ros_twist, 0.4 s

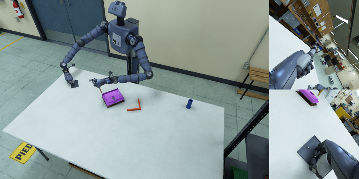R 602 -253 760, -1 -6 -100, 24 97 -6, 4, tips 17 33 107, 19 60 108, 6 43 74, -10 40 66, -21 39 60. L 560 122 1026, 26 -96 5, -96 -26 13, 0, tips 65 -95 80, 22 -32 66, 5 -29 62, -11 -29 62, -28 -38 71. Base. Camera 1104 1195 2042, -51 -49 -71, -69 72 0

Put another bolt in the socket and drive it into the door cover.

right_twist: {linear: {x: -0.001, y: 0.000, z: -0.002}, angular: {x: 0.00, y: 0.00, z: 0.00}}
right_gripper: {position: 0.001}
right_thumb: {thumb_x: 0.000, thumb_y: 0.009, thumb_z: 0.000}
right_index: {index_x: 0.000, index_y: -0.004, index_z: -0.001}
right_middle: {middle_x: 0.000, middle_y: 0.000, middle_z: 0.000}
right_ring: {ring_x: 0.000, ring_y: 0.000, ring_z: 0.000}
right_little: {little_x: 0.000, little_y: 0.000, little_z: 0.000}
left_twist: {linear: {x: 0.000, y: 0.000, z: 0.000}, angular: {x: 0.00, y: 0.00, z: 0.00}}
left_gripper: {position: 0.000}
left_thumb: {thumb_x: 0.000, thumb_y: 0.000, thumb_z: 0.000}
left_index: {index_x: 0.000, index_y: 0.000, index_z: 0.000}
left_middle: {middle_x: 0.000, middle_y: 0.000, middle_z: 0.000}
left_ring: {ring_x: 0.000, ring_y: 0.000, ring_z: 0.000}
left_little: {little_x: 0.000, little_y: 0.000, little_z: 0.000}
cmd_vel: {linear: {x: 0.000, y: 0.000}, angular: {z: 0.000}}
